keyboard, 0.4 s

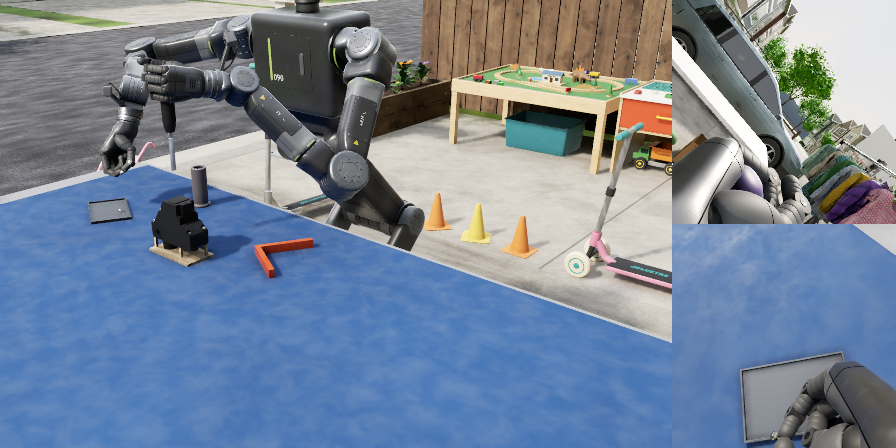R -529 565 1719, 42 69 -59, -84 54 4, 0, tips 18 40 106, 19 53 107, 7 44 69, -10 41 61, -21 40 56. L -420 273 1537, -97 -10 21, 20 13 97, 0, tips 35 -63 103, 20 -36 69, 5 -35 69, -9 -31 64, -22 -32 59. Base. Camera 1423, 0 38 93, 100 0 0

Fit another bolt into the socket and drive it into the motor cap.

R> d5 r7 s7 k7 q6 l2 L> a15 r6 w19 e2
